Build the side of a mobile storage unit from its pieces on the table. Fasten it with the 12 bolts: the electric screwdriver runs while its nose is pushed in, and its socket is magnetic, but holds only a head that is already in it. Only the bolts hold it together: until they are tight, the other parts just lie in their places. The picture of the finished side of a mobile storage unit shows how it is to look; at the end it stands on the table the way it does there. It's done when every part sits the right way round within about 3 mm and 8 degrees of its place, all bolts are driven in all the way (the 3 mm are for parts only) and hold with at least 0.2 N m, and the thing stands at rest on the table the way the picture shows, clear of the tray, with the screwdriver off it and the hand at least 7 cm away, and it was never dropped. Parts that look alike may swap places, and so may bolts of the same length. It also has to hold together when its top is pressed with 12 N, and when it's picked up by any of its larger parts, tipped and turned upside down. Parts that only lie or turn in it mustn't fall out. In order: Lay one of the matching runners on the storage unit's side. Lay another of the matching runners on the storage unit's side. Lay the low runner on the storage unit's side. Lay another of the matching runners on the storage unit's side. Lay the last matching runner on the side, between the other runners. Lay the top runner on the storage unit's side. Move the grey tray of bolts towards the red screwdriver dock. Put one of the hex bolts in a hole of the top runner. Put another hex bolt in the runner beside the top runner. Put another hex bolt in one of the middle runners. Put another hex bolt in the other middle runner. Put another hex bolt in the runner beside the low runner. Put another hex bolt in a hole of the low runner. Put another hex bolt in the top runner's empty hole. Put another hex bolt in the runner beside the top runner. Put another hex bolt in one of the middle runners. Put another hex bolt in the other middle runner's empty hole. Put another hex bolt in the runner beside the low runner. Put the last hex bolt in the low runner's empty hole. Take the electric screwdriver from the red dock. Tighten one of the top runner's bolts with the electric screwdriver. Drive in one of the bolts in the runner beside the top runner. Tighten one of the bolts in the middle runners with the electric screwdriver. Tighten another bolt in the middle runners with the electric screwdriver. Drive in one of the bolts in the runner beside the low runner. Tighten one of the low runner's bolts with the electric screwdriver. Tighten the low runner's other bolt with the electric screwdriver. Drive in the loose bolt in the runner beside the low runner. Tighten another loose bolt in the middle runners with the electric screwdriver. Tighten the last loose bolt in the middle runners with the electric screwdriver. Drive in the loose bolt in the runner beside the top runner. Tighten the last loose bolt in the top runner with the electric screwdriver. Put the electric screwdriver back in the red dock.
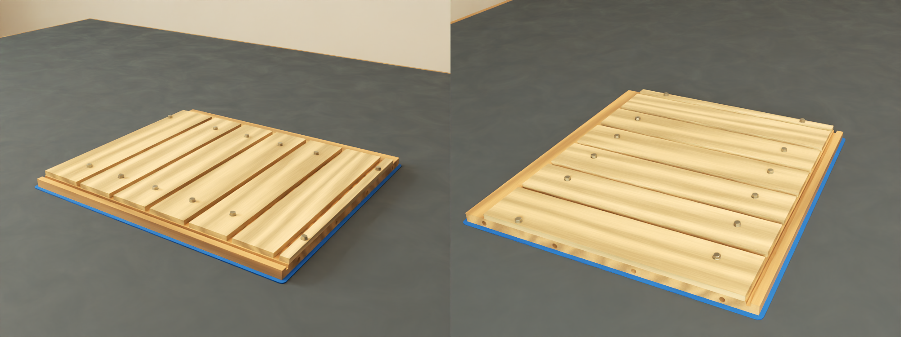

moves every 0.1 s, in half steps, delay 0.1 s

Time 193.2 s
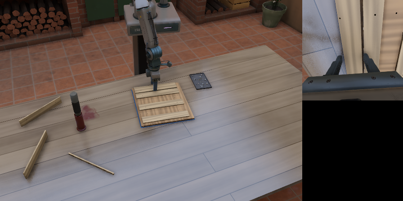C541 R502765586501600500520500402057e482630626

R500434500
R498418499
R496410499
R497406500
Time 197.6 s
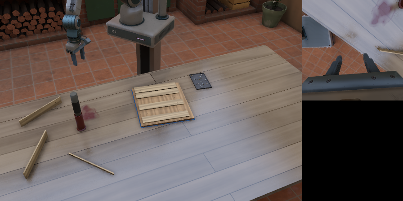C541 R396722578501600499455500411057e412604639

B567500501
B566500501
B563500501
B558500500
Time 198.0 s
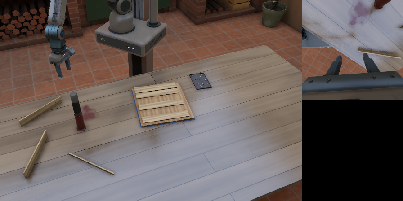C541 R382722553501600499455500411057e398604614

B551500500
B543500500
B533500500
B523500500
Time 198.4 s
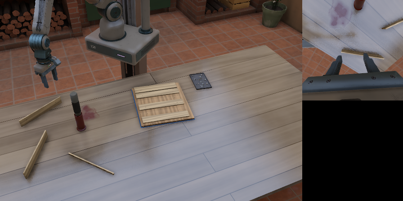C541 R372722534501600499455500411057e388604597

B512500500
R504498501500498500500 B507500505
R513498495500496500500 B513500518
R531500480500492500500 B527501537
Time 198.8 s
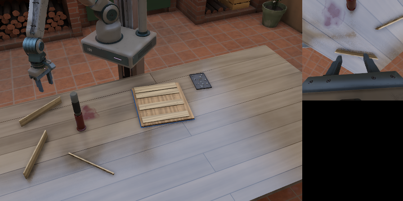C541 R371722529501600499457500410057e387604591

R550504467500488500500 B539502553
R556504468502488501500 B547503561
R544500482502490501500 B548503561
R522498493 B543502556
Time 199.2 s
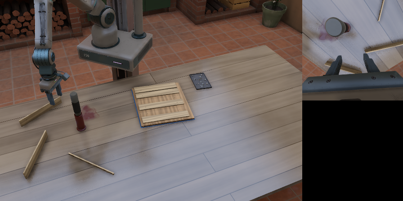C541 R395722499501600500480500402057e395605561

R495498504498500499500 B534502544
R470498511498506499500 B522501527
R451498515500512500500 B508500509
R437498517500514500500
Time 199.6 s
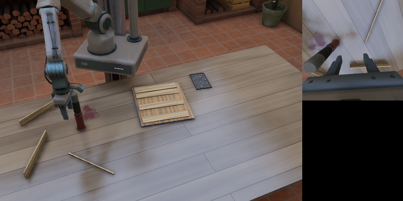C541 R405722483501600500490500401057e397605549

R447498517498512499500
R471500507
R490502500
hold
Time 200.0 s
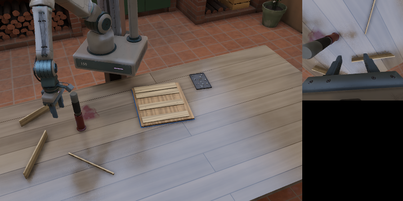C541 R395722486502600499482500402057e393604552

hold
R501500498
R501500498
hold
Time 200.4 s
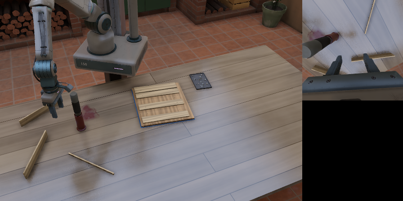C541 R395722486502600499482500402057e393604552

hold
hold
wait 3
R498502499500502500500
R497504498500506500500
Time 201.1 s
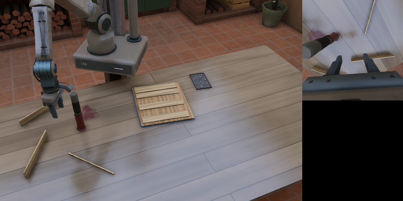C541 R395722486501600499482500402057e393604552

R492510494500516500500
R481522489500530500500
R469532481500542500488
R462536474500552500500
